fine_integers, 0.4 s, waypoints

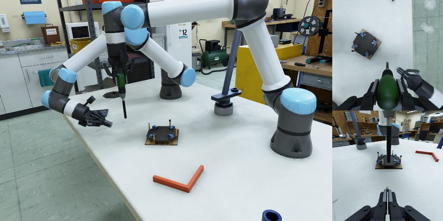R 605 -142 828, -70 57 -43, 63 77 0, 2. L 536 -81 1036, 0 0 -100, 100 -9 0, 36. Camera 917 860 1295, -50 -78 -38, -83 55 -5
60519,-14155,82787,-6908,-19255,-4297,173,53640,-8093,103551,-23154,-21219,1,3626

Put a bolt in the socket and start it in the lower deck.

56207,-10493,82576,-6935,-19312,-4343,13,53639,-8126,103649,-23204,-21180,14,2644
